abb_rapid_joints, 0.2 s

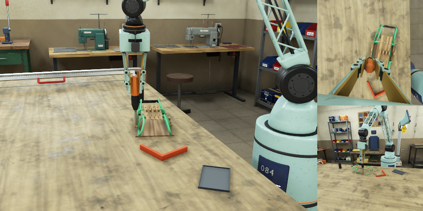R joints 55 22 117 -10 39 77, 370 -539 205, -7 -9 -99, -83 56 1, 33. Torso joints 9. Base. Camera 1208 527 547, -64 -70 -30, -74 67 1
MoveAbsJ [54.8,21.7,117.0,-10.0,39.1,76.9], vmax, fine, tool0;
g_MoveTo 32.7;
Set_torso [9.4];
Set_base [0.0,0.0,0.0];

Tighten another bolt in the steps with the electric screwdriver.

MoveAbsJ [54.7,21.6,117.2,-10.6,38.9,77.5], vmax, fine, tool0;
g_MoveTo 0.3;
